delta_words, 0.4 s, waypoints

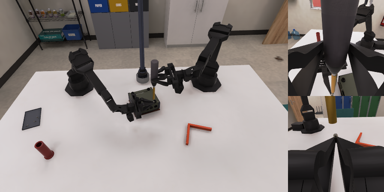R 29 659 588, 96 10 25, 25 1 -97, 2. L 34 486 595, -99 12 -6, -6 2 100, 35. Camera 810, -2 71 70, 100 2 0

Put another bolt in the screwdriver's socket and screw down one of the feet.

R tipaway 0 close 2 L down 2 tipaway 0 close 10
